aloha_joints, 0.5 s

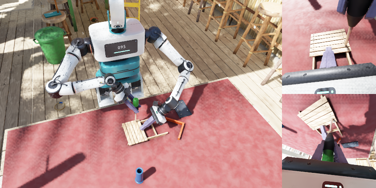R joints 71 38 -85 128 52 -61 38, 415 16 168, 36 52 -77, -82 57 0, 35. L joints 49 36 -68 85 98 -53 119, 477 29 40, 1 -72 -69, -100 0 -1, 0. Torso joints 368. Base. Camera 1231 -249 1186, -66 23 -72, 32 95 1
[0.856, 0.637, -1.195, 1.486, 1.706, -0.929, 2.071, 0.00, 1.245, 0.670, -1.476, 2.228, 0.899, -1.069, 0.670, 0.27, 0.368, 0.000, 0.000, 0.000]

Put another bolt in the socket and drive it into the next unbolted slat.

[0.853, 0.629, -1.206, 1.470, 1.696, -0.935, 2.071, 0.00, 1.238, 0.666, -1.479, 2.222, 0.892, -1.066, 0.669, 0.00, 0.367, 0.000, 0.000, 0.000]
